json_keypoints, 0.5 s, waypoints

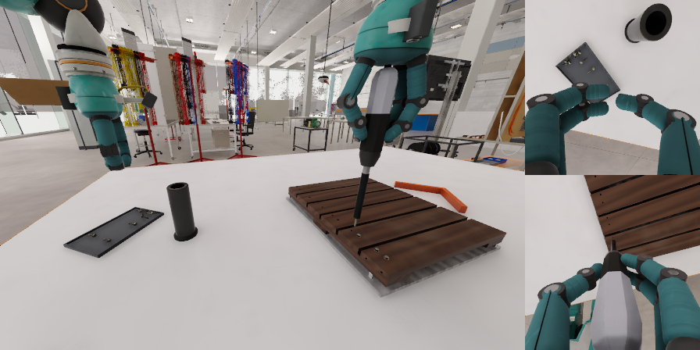R 450 -191 221, 1 0 -100, 1 -100 0, 18, tips 0 -18 145, 12 18 146, -12 18 146. L 518 229 150, -1 -2 -100, -85 -52 2, 7, tips 0 12 129, 12 -11 131, -12 -11 131. Base. Head -4 20. Camera 196 -7 248, 94 -7 -34, -8 -100 0
{"right": {"points": [449.3, -190.9, 340.7, 450.4, -172.2, 220.7, 450.6, -210.5, 220.8], "thumb": [0.0, -17.5, 144.6], "index": [11.5, 17.8, 146.0], "middle": [-11.5, 17.8, 145.9]}, "left": {"points": [518.8, 231.1, 269.7, 506.6, 221.6, 150.0, 529.2, 235.4, 149.5], "thumb": [0.0, 12.3, 129.3], "index": [11.5, -11.3, 130.9], "middle": [-11.5, -11.4, 130.6]}, "base": [0.0, 0.0, 0.000], "head": [-0.076, 0.348]}

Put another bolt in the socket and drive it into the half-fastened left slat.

{"right": {"points": [448.8, -190.7, 341.9, 450.1, -179.0, 221.9, 450.2, -203.1, 222.0], "thumb": [0.0, 10.6, 130.5], "index": [11.5, -5.9, 135.2], "middle": [-11.5, -5.9, 135.0]}, "left": {"points": [548.9, 284.3, 168.0, 537.7, 277.1, 48.0, 560.4, 290.7, 48.0], "thumb": [0.0, 12.7, 129.5], "index": [11.5, -11.7, 130.8], "middle": [-11.5, -11.3, 130.7]}, "head": [-0.074, 0.348]}
